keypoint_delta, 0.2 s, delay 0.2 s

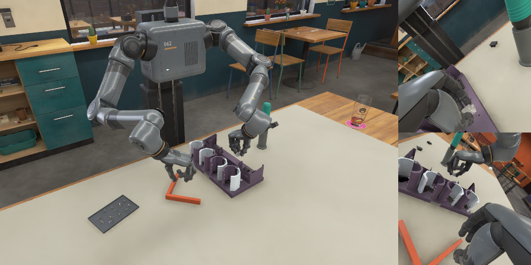R -73 619 733, 0 100 0, 97 0 23, 23, tips 17 27 123, 25 66 125, 6 66 125, -13 40 67. L 164 650 930, 1 100 0, 54 0 -84, 11, tips 17 -35 123, 25 -63 125, 6 -62 124, -14 -43 56. Base. Camera 731, -1 51 86, 100 1 0

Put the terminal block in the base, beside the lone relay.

R500500500496499499505499502t500500500i500500500m500500500r500501500 L486510502494499507506499489t501493498i500504499m500504498r500500500 B500500500
